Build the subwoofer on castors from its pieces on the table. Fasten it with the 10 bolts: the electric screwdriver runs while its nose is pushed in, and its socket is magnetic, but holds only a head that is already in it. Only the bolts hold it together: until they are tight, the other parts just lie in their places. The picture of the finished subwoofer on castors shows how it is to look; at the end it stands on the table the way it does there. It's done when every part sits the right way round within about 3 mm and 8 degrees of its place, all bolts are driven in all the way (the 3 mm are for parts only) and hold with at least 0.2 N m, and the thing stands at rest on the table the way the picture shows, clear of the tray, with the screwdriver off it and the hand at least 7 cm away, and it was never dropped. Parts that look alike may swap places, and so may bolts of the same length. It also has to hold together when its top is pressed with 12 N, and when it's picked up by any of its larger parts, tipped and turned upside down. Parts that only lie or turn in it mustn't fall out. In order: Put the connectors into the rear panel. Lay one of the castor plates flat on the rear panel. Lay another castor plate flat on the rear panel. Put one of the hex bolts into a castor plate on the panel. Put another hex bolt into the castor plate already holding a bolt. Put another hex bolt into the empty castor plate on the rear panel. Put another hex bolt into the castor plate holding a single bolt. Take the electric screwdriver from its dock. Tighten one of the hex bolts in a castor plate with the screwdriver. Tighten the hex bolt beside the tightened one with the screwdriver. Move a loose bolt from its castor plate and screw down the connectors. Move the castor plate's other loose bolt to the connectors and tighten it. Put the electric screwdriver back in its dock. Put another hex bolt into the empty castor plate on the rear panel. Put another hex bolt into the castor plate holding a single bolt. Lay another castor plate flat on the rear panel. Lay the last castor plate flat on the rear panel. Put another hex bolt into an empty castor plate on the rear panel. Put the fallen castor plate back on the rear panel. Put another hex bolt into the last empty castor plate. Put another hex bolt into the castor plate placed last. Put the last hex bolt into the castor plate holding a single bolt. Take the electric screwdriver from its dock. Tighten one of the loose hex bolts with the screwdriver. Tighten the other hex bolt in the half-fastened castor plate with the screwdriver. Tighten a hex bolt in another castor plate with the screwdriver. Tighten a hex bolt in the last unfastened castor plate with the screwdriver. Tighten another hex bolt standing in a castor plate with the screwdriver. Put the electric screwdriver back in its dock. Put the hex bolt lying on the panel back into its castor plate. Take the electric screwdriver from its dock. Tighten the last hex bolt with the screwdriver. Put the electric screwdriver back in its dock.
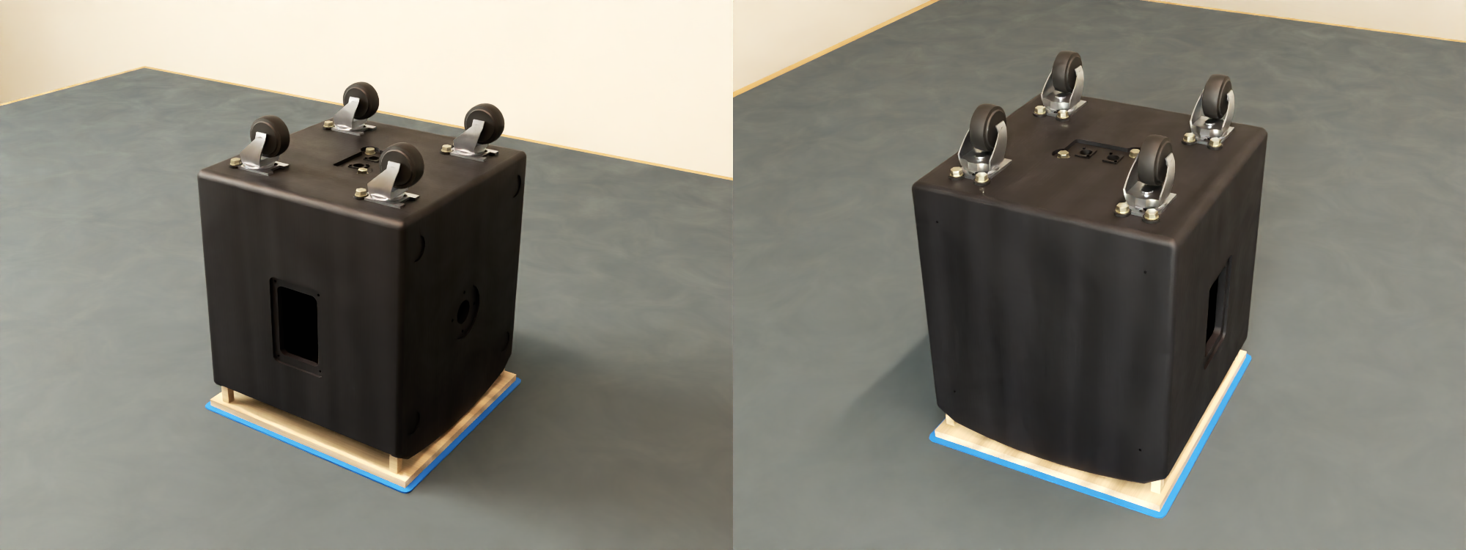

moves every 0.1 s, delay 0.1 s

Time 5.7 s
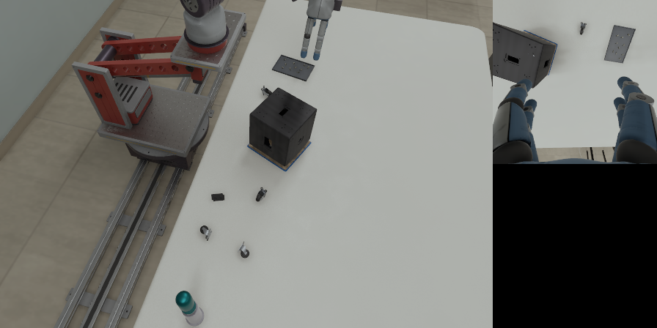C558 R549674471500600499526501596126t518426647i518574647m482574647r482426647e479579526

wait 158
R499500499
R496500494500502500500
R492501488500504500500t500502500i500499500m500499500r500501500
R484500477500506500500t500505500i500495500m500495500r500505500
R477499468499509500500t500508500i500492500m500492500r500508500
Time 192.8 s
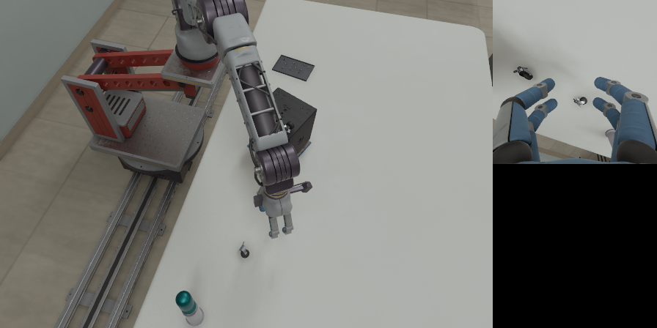C558 R517720345504600496526495403060t518462647i518538646m482538647r482462646e484632432

R479522477502534499500
R479521476501533499500
R481519480501529499500
R484517485501525499500
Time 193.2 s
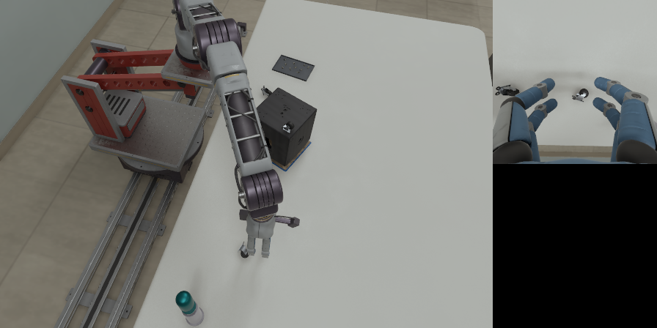C558 R508729335504600497478498403060t518462647i518538646m482538647r482462646e480645425

R487513490500518499500
R491509493500512500500
R496504496500506500500
hold
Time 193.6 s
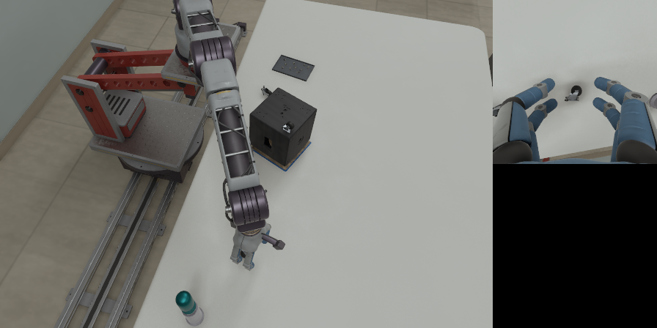C558 R503735330504600497452499413060t518462647i518538646m482538647r482462646e478653421

R499500500
R500501500500500500500
R500500500
hold
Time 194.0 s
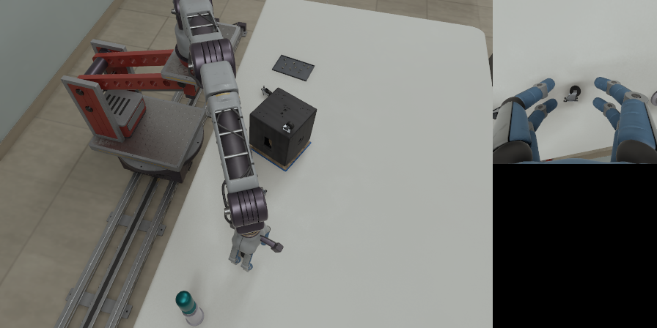C558 R503736329504600497450499414060t518462647i518538646m482538647r482462646e477654421

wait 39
R500501500t500502500i500499500m500499500r500501500
R500509499t500505500i500495500m500495500r500505500
R500519499500501500500t500508500i500492500m500492500r500508500
R501524499t500510500i500489500m500489500r500511500
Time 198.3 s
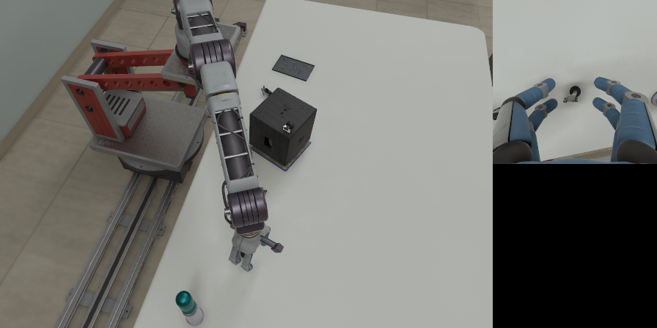C558 R503737329504600497450499414057t518464647i518537647m482537647r482463646e477655421

R501520500500501500500t500502500i500497500m500497500r500503500
R501515500t500510498i500486497m500486497r500514497
R501509500t500519494i500474491m500474491r500525492
R501504500t500526490i500466486m500465485r500534486
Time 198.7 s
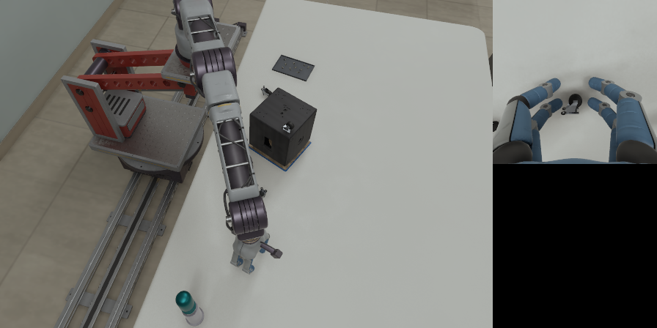C558 R503745329504600497449500414040t518472646i518528646m482528646r482472646e478660420

Rt500519493i500474490m500474489r500525490
Rt500487505i500517507m500511505r500489505
Rm500513505r500487505
Rm500516505r500485505
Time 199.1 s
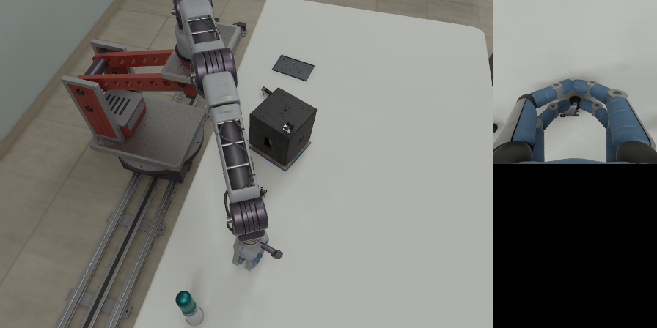C558 R503746329504600497449499414000t518490642i518504639m482514643r482485643e478660419

Rm500510502r500492502
Rm500501500r500500499
R500500500t500502500i500498500m500494499r500505499
Rt500505500i500495500m500492499r500507499
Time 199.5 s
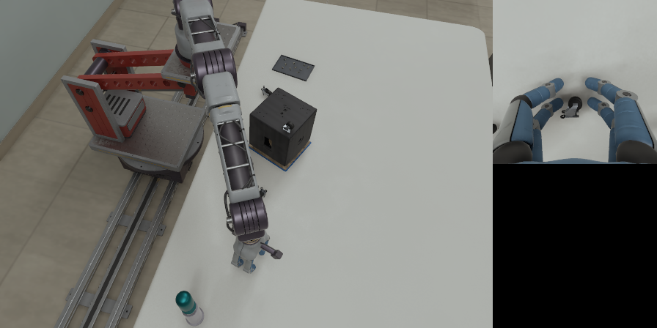C558 R503746329504600497449499414032t518476646i518524646m482528648r482473647e478660419

Rm500493499
Rt500505500i500495500m500494499r500505500
Rt500505500i500495500m500494500r500505500
Ri500495500m500495500r500505500
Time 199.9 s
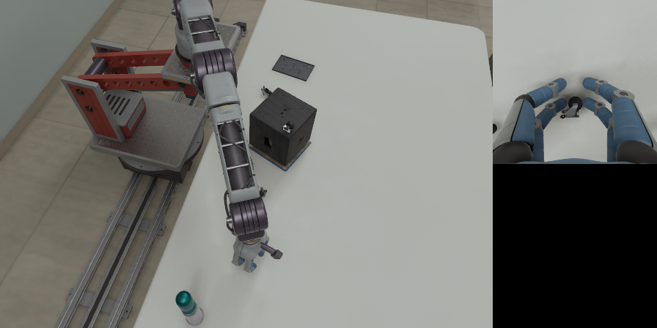C558 R503746329504600497449499414023t518481646i518519646m482520647r482479647e478660419

Rt500505500i500495500m500500501r500505500
Rt500504500i500495500m500501500r500500499
Rt500504500i500495500r500500499
Rt500504500i500495500
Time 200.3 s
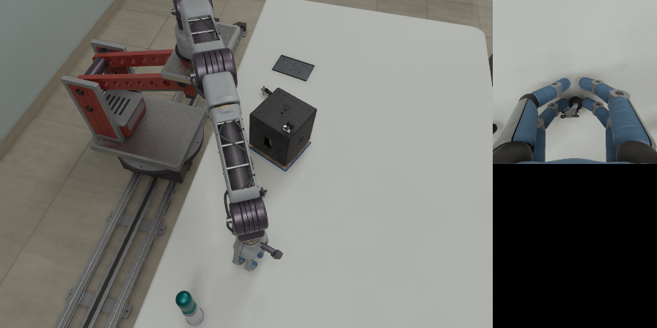C558 R503746329504600497449499414011t518487646i518514646m482519648r482482647e478660419

Rt500504500i500495500m500499499
Rt500504500i500495500r500499500
Rt500504500i500495500
Rt500504500i500496500
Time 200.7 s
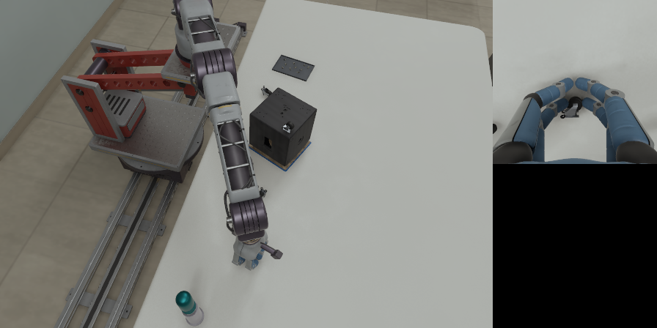C558 R503746329504600497449499414001t518491646i518508647m482519647r482481646e478660419

Rt500502499i500496498m500495499r500505499
Rt500503498i500494497m500493498r500507498
Rt500503498
Rr500506499
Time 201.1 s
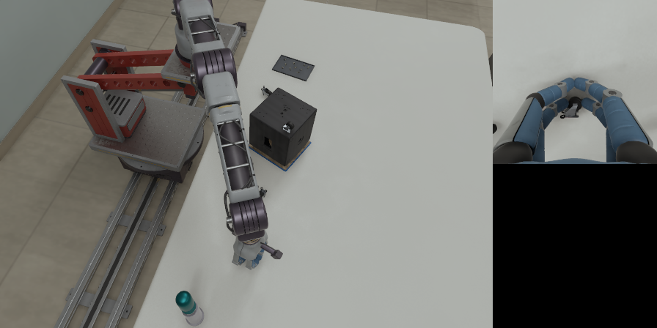C558 R503746329504600497449499414000t518493646i518506646m482518646r482482646e478660419

hold
hold
hold
hold
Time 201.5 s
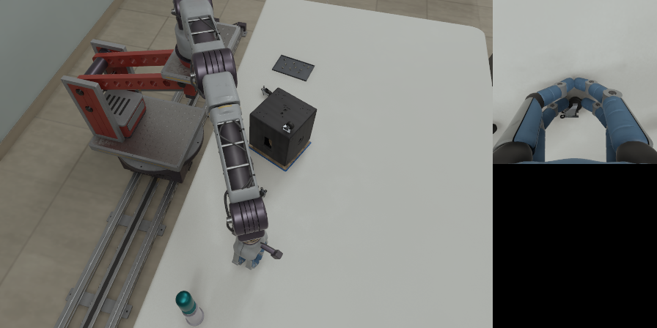C558 R503746329504600497449499414000t518493646i518506646m482518646r482482647e478660419

hold
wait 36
R499498500499500498500
R499497500498500496500
R498494499495500492500
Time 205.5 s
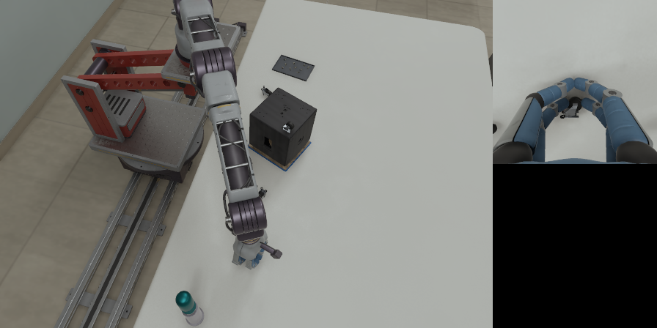C558 R503746329506600496449500414000t518493646i518506646m482518646r482482647e478659420

R498494500493500488500
R496491501489500483500
R496492503487500479500
R494491503486500478500
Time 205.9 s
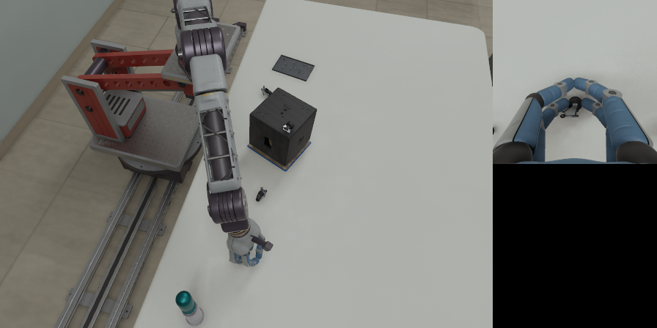C558 R503743329525596485449500414000t518493646i518506646m482518646r482482647e472646422

R494494503486500478500
R494495503486500478500
R494496503487500477500
R494498502486500477500
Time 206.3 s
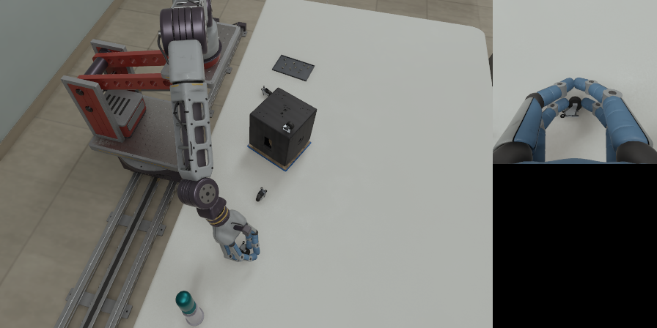C558 R501740330553579468449499414000t518493646i518506646m482518646r482482647e462635426

R495499502485500476500
R496500502486500477500
R496500502487500479500
R497500501490500484500
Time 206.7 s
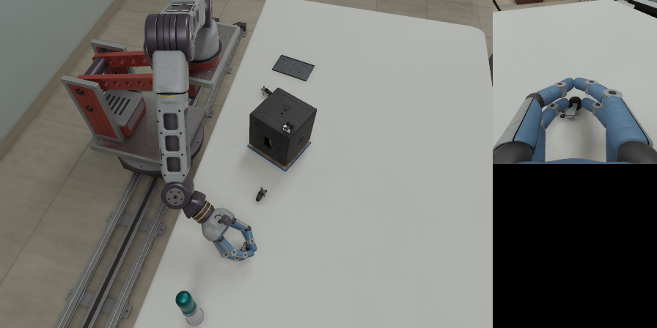C558 R500739331574550456449500414000t518493646i518506646m482518646r482482647e454638424

R498501501493500489500
hold
hold
hold
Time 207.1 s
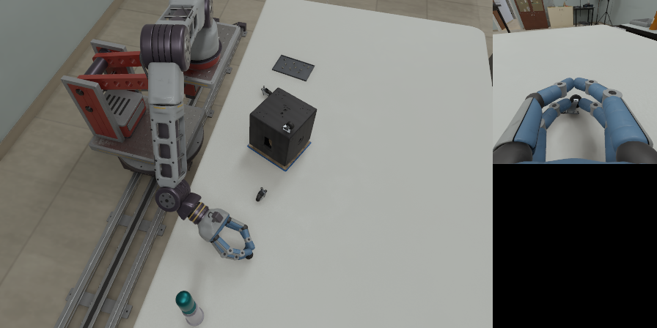C558 R500739331580536452448500414000t518493646i518506646m482513645r482486646e451643421

Rm500499500
hold
hold
R500500500
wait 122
R500502499
hold
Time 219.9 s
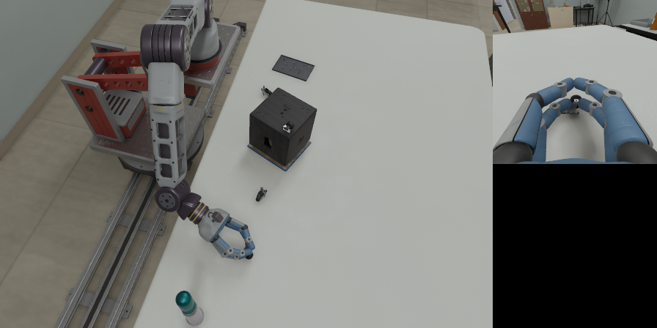C558 R500739331580536452449500414000t518493646i518506646m482512645r482487646e451643421

R500500500
hold
hold
hold
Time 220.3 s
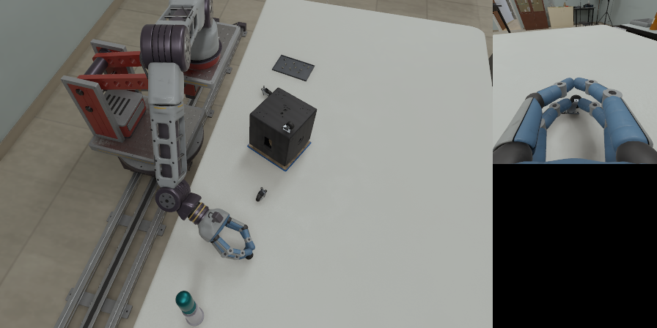C558 R500739331580536452449500414000t518493646i518506646m482512645r482486646e451643421

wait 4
R499501500
hold
R499502500
R500500500
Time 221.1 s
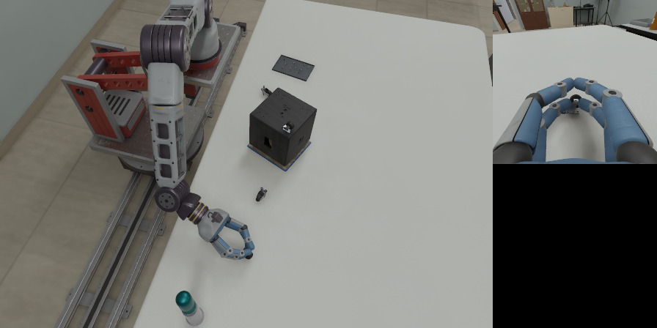C558 R499739331580536452449500414000t518493646i518506646m482512645r482486646e450643421

hold
hold
hold
hold
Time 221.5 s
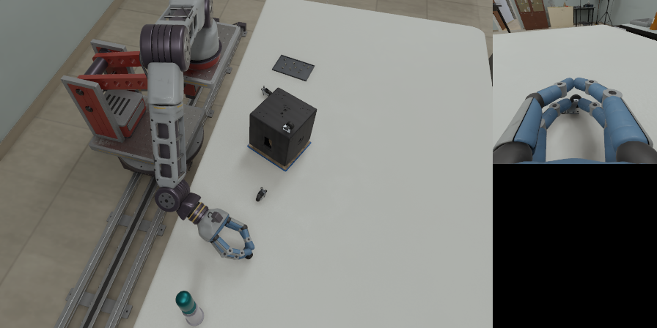C558 R499739331580536452449500414000t518493646i518506646m482512645r482486646e450643421

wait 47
R499501500
R498501500
R497501500
R497501501
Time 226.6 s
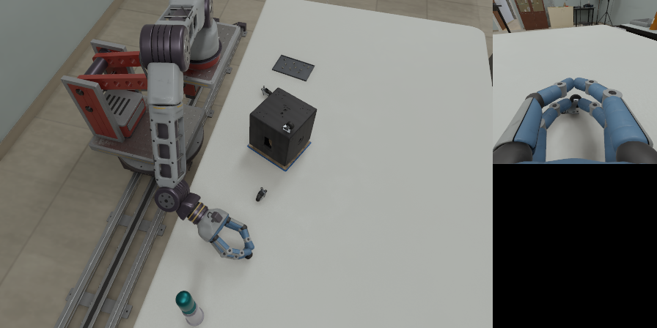C558 R499739331580536452449500414000t518493646i518506646m482512645r482486646e450643421

R497502502
R498502502
R498502502
R498503502
